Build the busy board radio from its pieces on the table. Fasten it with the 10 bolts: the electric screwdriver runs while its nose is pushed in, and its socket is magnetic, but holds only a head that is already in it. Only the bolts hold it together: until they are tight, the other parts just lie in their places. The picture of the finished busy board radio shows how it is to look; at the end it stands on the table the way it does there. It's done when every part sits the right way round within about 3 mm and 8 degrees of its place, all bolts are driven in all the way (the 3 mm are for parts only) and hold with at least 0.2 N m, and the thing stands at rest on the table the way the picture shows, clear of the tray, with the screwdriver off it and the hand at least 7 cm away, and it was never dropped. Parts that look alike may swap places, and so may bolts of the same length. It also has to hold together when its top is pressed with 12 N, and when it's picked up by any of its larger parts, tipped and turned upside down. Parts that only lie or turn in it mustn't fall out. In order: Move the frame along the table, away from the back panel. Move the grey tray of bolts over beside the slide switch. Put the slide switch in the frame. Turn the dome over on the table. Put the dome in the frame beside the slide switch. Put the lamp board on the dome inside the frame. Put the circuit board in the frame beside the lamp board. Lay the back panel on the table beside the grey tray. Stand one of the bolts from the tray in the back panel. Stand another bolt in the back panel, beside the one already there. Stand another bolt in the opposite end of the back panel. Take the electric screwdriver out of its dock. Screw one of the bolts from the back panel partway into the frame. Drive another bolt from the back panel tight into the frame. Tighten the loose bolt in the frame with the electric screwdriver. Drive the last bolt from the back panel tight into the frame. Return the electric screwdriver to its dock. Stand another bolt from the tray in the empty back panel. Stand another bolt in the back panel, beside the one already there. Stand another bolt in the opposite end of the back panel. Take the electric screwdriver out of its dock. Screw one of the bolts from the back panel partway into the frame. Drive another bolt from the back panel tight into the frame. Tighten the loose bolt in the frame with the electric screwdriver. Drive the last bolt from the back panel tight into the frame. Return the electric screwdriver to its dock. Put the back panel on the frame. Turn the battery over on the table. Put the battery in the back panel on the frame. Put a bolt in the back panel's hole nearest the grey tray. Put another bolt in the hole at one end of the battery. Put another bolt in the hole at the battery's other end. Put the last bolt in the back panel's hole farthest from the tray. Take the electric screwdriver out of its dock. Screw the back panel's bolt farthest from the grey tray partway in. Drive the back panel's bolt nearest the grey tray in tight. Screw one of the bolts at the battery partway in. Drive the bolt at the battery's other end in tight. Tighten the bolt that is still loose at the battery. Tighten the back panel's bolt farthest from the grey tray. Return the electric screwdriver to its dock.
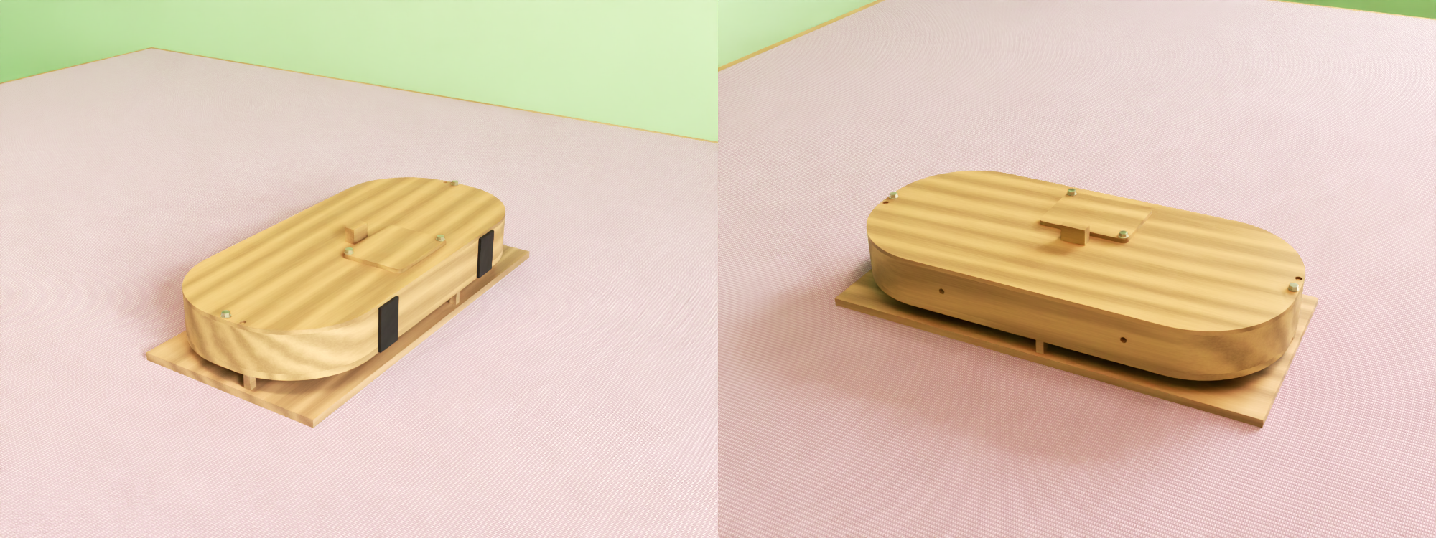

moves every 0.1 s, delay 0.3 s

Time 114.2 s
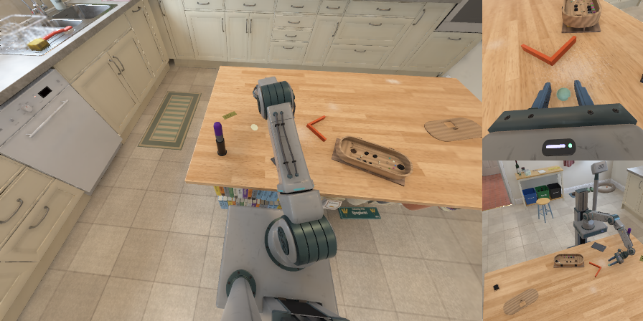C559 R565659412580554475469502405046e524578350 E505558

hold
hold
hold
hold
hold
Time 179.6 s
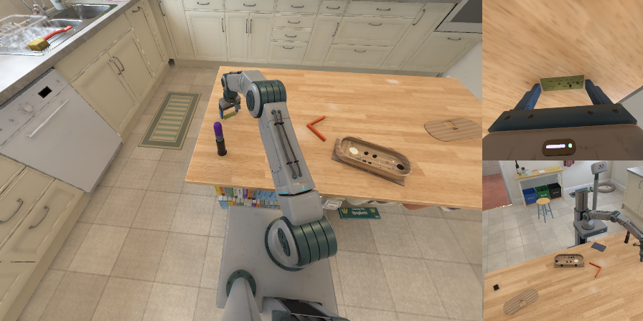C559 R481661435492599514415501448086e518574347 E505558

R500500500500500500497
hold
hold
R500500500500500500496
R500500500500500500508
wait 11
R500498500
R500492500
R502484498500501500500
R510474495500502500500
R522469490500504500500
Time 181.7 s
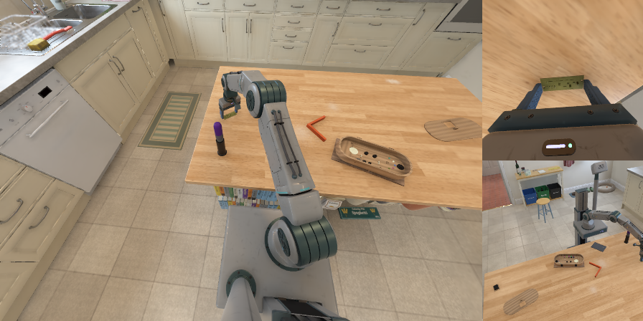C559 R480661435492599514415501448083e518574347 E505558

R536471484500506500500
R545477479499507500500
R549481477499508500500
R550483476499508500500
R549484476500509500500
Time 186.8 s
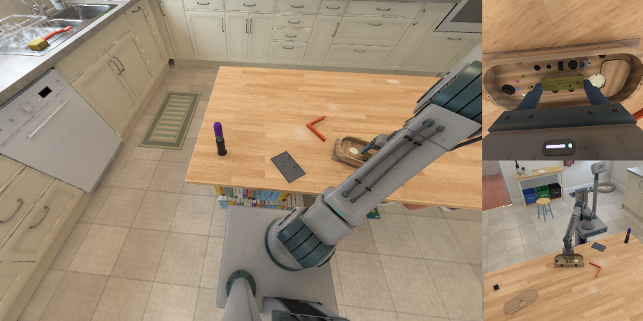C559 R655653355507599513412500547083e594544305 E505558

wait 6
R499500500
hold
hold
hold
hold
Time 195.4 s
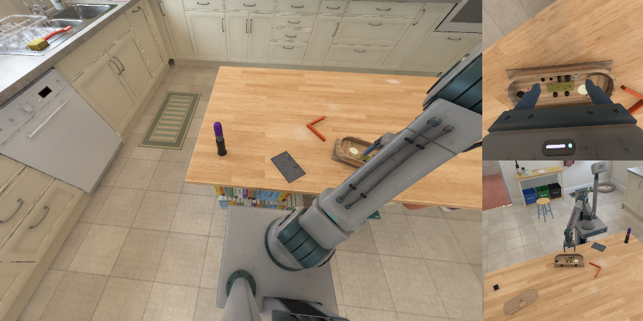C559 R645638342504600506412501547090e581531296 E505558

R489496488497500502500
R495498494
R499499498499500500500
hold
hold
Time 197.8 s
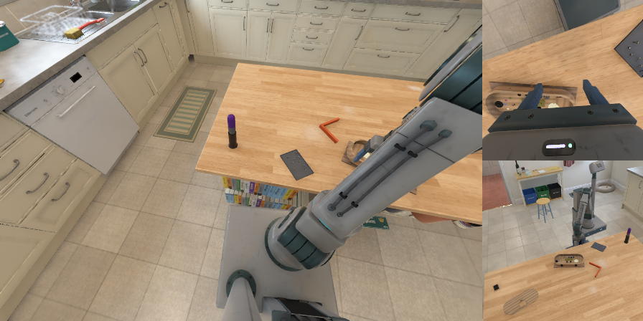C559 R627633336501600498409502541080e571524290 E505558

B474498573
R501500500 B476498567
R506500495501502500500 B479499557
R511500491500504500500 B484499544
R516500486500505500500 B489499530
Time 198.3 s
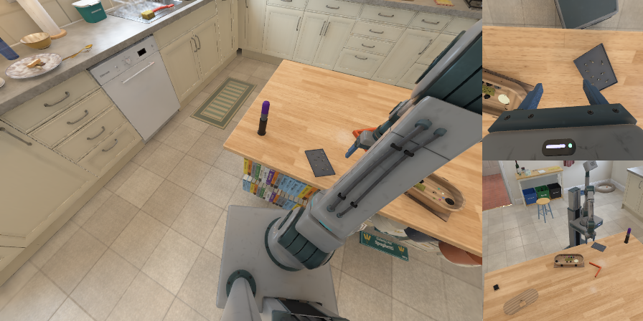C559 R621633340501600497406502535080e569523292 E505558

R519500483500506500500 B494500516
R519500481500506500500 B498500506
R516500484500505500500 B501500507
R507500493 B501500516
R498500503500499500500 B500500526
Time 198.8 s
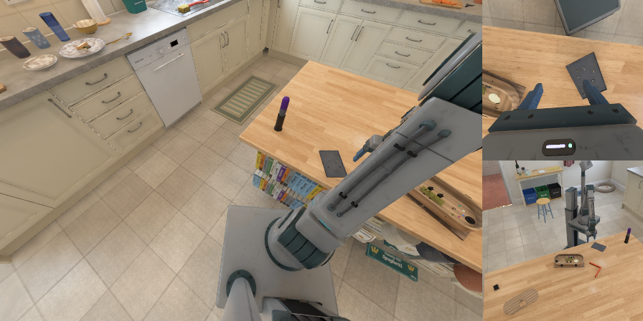C559 R629633334501600498409502542080e569524290 E505558

R491500510500497500500 B500500535
R489500511500496500500 B500500542
R489500511500496500500 B500500548
R490500510500497500500 B500500554
R491500509500497500500 B500500560
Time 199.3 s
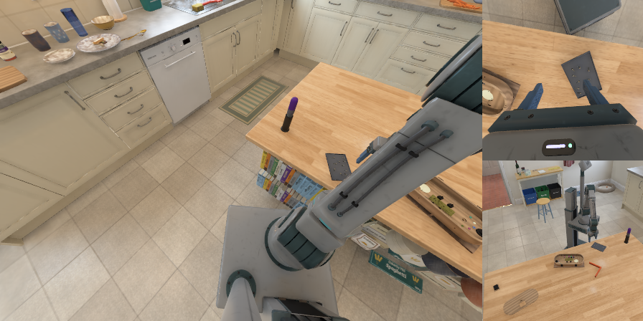C559 R629633333501600498410501543080e571524289 E505558

R491500509500497500500 B500500566
R491500509500497500500 B500500572
R491500508500497500500 B500500576
R492500507500497500500 B500500581
R493499506500498500500 B500500584
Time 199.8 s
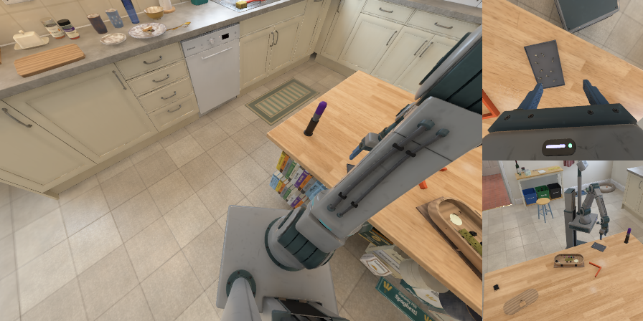C559 R624633338501600498407501538080e570524290 E505558

R494500505500498500500 B500500587
R495500505 B500500588
R496500503500499500500 B500500589
R498500502 B500500589
R499500501 B500500589
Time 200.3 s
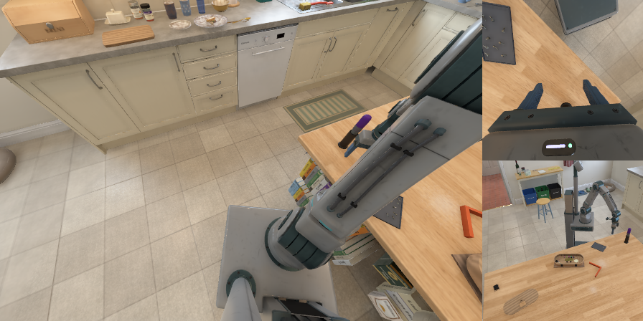C559 R620633342501600498406501533080e567524291 E505558

B500500588
R500500499 B500500587
R502500498 B500500584
R504500497500501500500 B500500580
R505500496 B500500575
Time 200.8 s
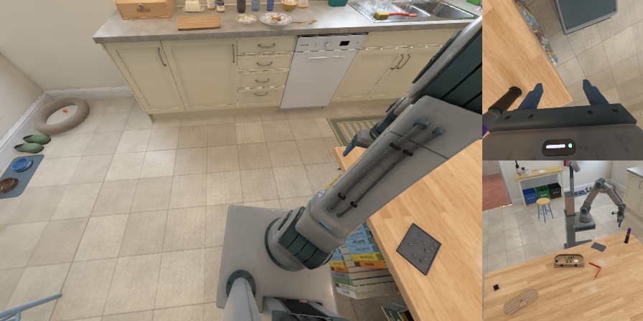C559 R619633343501600498406501533080e567524292 E505558

R505500495500502500500 B500500570
R506500494500502500500 B500500565
R507500493500503500500 B500500560
R508500493500503500500 B500500553
R509500492500503500500 B500500546
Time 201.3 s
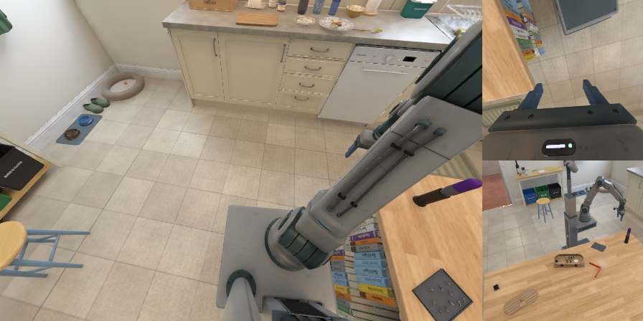C559 R622633341501600498406501535080e569524291 E505558

R510500490500503500500 B500500538
R511500489500503500500 B500500531
R510500489500503500500 B500500523
R511500489500504500500 B500500515
R511500489500504500500 B500500507
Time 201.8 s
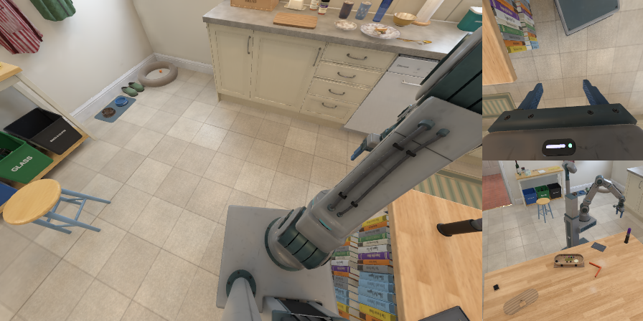C559 R627633336501600498408502540080e569524290 E505558

R511499489500504500500 B497500500
R509499489500503500500 B490500496
R508499490500503500500 B480500492
R506500491500503500500 B470500488
R506500493 B461500485
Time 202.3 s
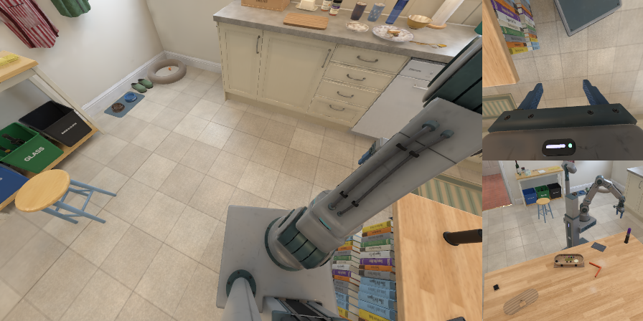C559 R632633330500600497411501546080e571524290 E505558

R505500493500502500500 B454500482
R504499494 B447501480
R504499495501501500500 B440501477
R504499495501501500500 B435501476
B431501476
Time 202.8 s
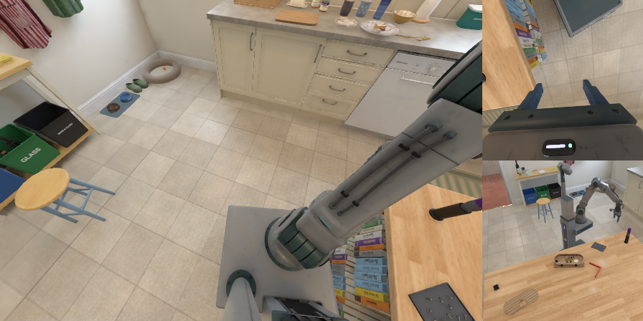C559 R635634327500600497413501549080e572524292 E505558

R501500498 B428502474
R501500498500501500500 B426502473
B426502474
B427502475
B429502476
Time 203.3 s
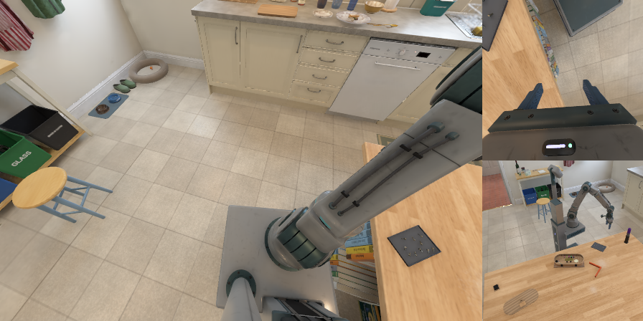C559 R637633325500600498414501550080e573524292 E505558

R499500501 B432502476
R499500502500499500500 B437501479
R498500503 B442501481
R497500504 B449501483
R497500503499499500500 B456501484
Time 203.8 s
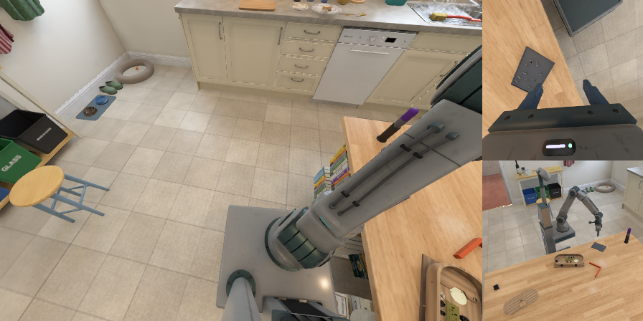C559 R637633325500600498414501551080e573524288 E505558

R497500504 B464501487
R496501505500498500500 B473500491
R495500505 B482500495
R495500507500498500500 B491500498
R496500506 B494500499
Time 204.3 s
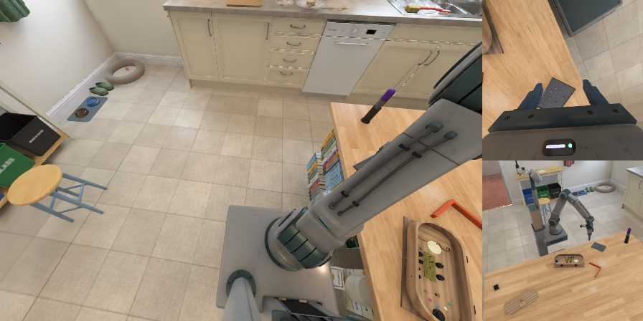C559 R635633327500600498413501549080e572524289 E505558

R498501504 B490500499
R498500501 B480500499
B470500499
R500499499 B461500499
B453500498
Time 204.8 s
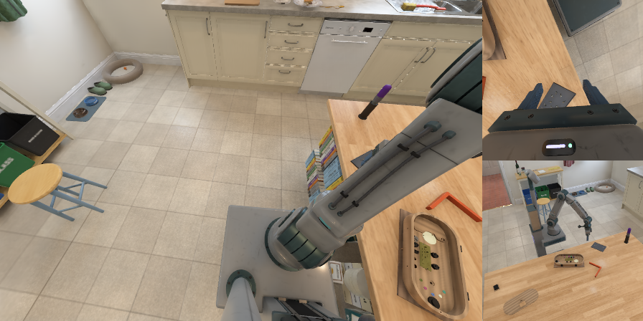C559 R633634329500600498412501548080e572524289 E505558

B445500498
B439500497
R501500499 B434500497
R501500499 B430500497
B427500497
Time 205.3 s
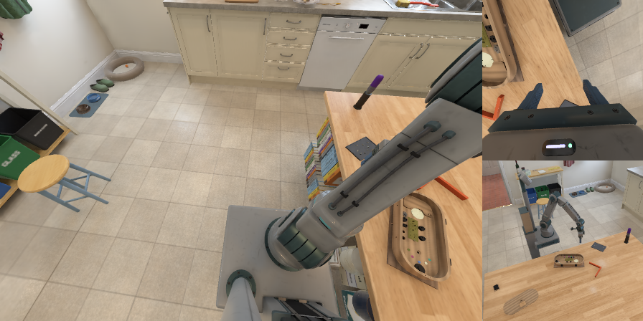C559 R633633329500600498412501548080e572524292 E505558

B426500497
R500500499 B427501496
B428501496
B431501497
R499500501 B434500500
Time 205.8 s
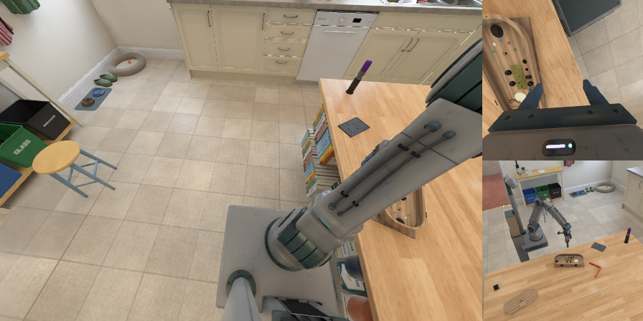C559 R634633329500600498412501548080e572524289 E505558

R498500503 B440500500
R499500502500499500500 B446500499
B454500498
B461500498
B470500499
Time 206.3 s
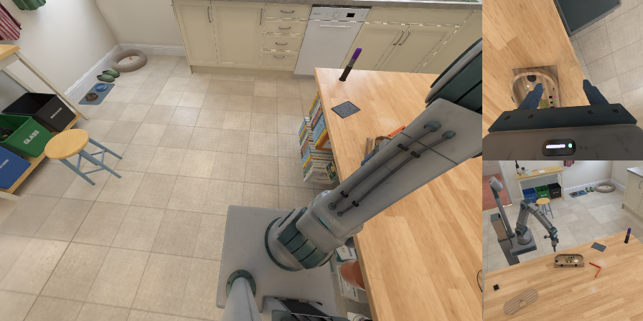C559 R633633329500600498412501547080e572524292 E505558

B480500499
R500500501 B490500500
hold
hold
hold
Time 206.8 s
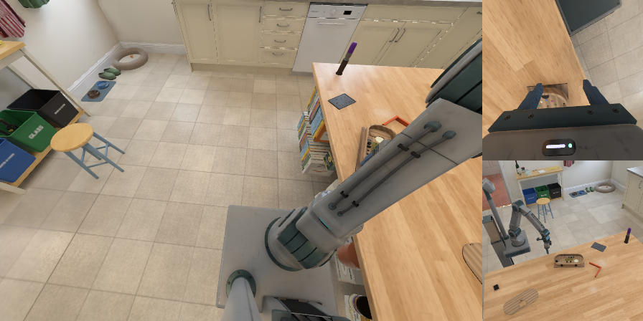C559 R633633329500600498412501547080e572524289 E505558

hold
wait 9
E494500
E475500
E447500
E414500
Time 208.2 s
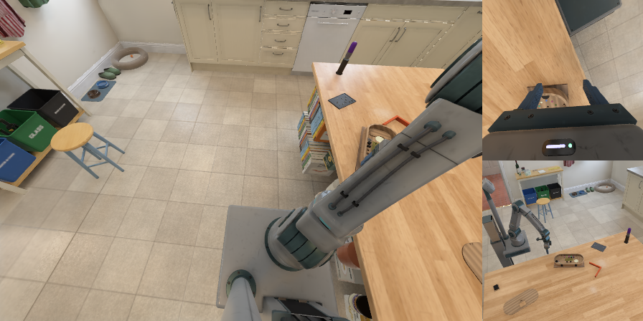C559 R633633329500600498412501547080e572524289 E505558

E384500
E359500
E342500
E335500
E338500
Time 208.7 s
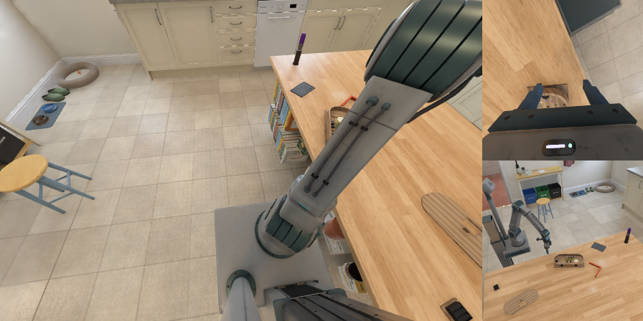C559 R590633370501600498401501512080e546524310 E484558

E350500
E371500
E400500
E434500
hold
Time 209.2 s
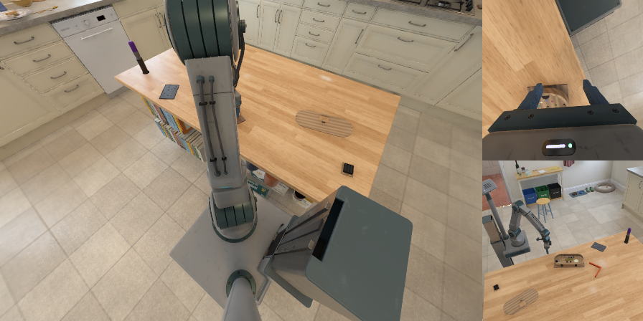C559 R459633391502600499424501435080e474524319 E437558

hold
hold
hold
hold
hold
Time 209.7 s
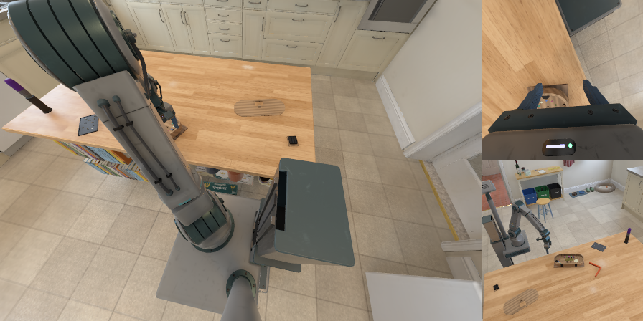C559 R415633372502600500446501416080e449524307 E420558

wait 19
R503500502
R508500506500499499500
R517501513499497498500
R526501520498495497500
R534502527497493496500
R540502532497492495500
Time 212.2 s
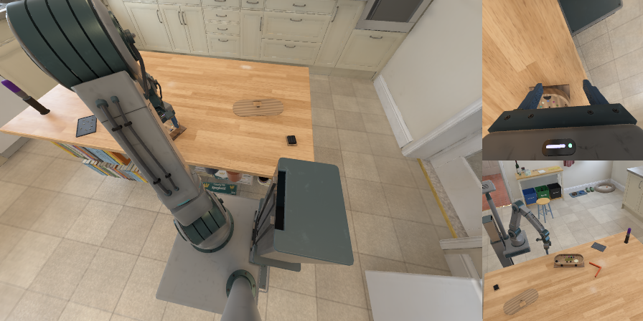C559 R417633374503600500447501415080e449524308 E420558

R544503534498492495500
R546503534498492495500
R546503534498492495500
R546502535498491494500
R545502535499491494500
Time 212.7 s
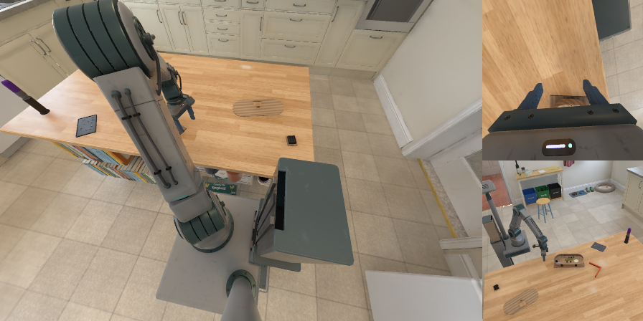C559 R435635388511599496458501409080e451528317 E420558

R545502535499492494500
R545503534499492494500
R544502534499492494500
R543501534499492495500
R543500536500492495500
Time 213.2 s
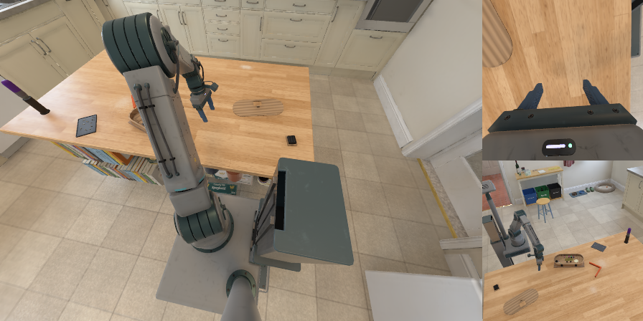C559 R458637406521598495472501404080e455536330 E420558

R544501536500491494500
R543502535500491494500
R543503534500491494500
R544504534500492494500
R544505535500492494500
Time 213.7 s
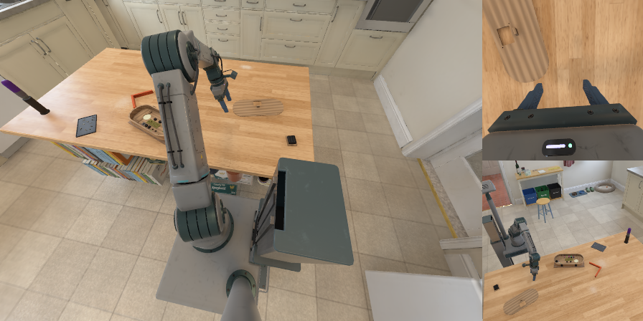C559 R480638423531595497487501401080e462546343 E420558

R543506535501492494500
R543506535501491494500
R542505533501491494500
R536508528501493495500
R527513521501495496500
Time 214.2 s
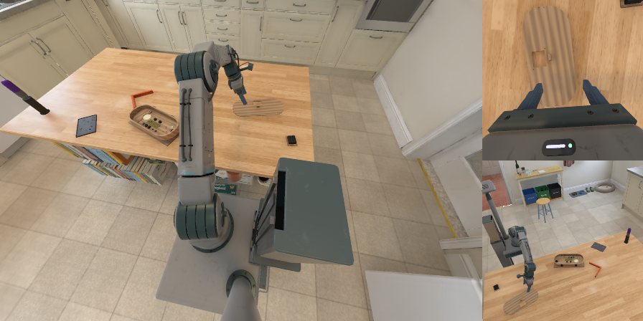C559 R504641442542591503504501400080e472564357 E420558

R515515513
R506514506501499499500
R501509501
hold
R500501500
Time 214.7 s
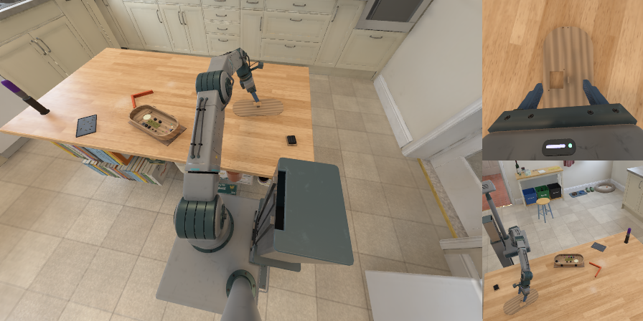C559 R516648451546588507511501401080e479578363 E420558

hold
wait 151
R501502499500500501460
R504507496500501503460
R508513493500503505460
R512520491499505507484
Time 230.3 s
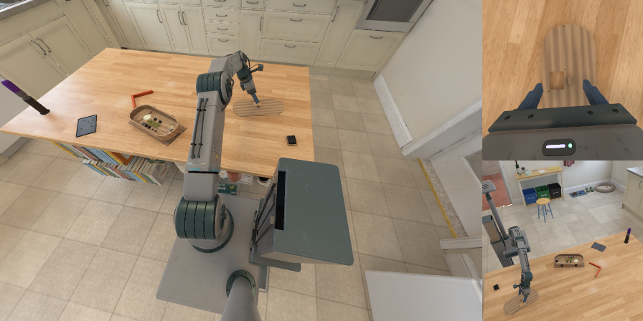C559 R516649451546588507512502401080e479578363 E420558

R513522491499505507500
R510519493500504505500
R504514496501502503500
R500512498
R500509500
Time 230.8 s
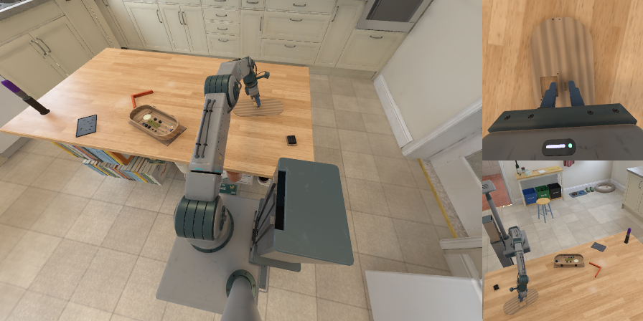C559 R522657447537593504504502400024e485580364 E420558

R500504500
hold
hold
hold
R500499500500500500476
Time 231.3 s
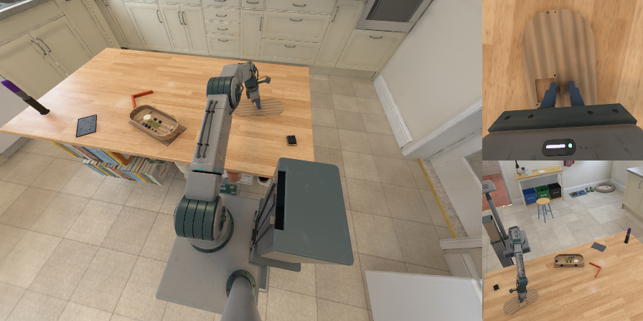C559 R522661447536593504504503400024e486581364 E420558

hold
hold
R500500500
hold
hold
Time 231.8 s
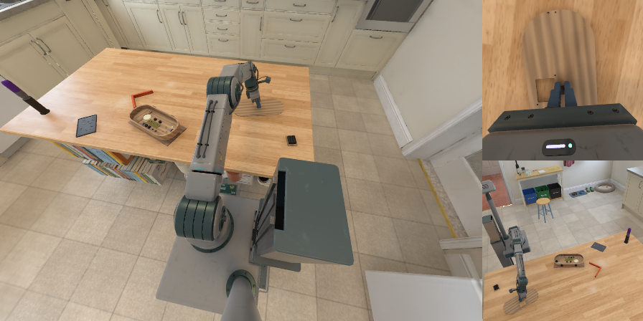C559 R522661447536593504504503400007e486581364 E420558

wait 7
R500497500
R500492500
R499483500
R498471499
R491463496
R477462490
R463468485
R454477481
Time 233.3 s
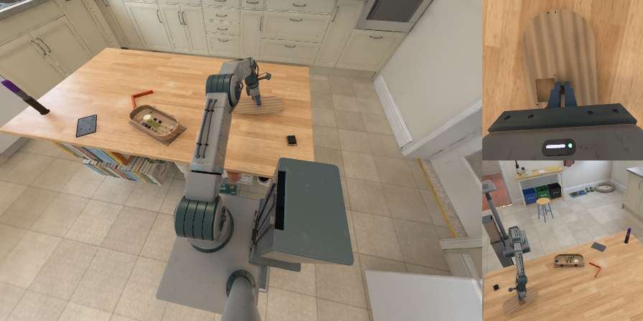C559 R521653447536593504504503400007e485575362 E420558

R451486481499501500500
R450491481
R449493482500501500500
R449494481
R450494481
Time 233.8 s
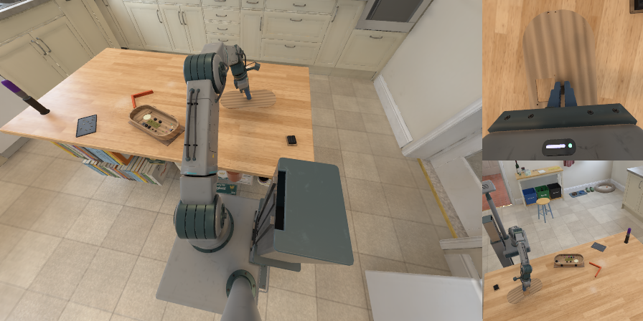C559 R501640439536593504503503400007e471558354 E420558

R452494481
R456494483500501501500
R464495486
R473496490
R482497493
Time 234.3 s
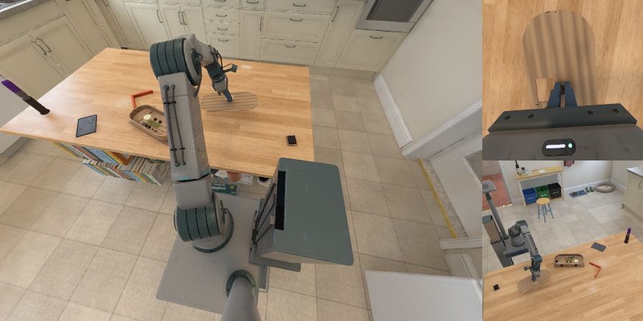C559 R478637430536593504503503400007e461550347 E420558

R489498496
R496499498
hold
hold
R500499500
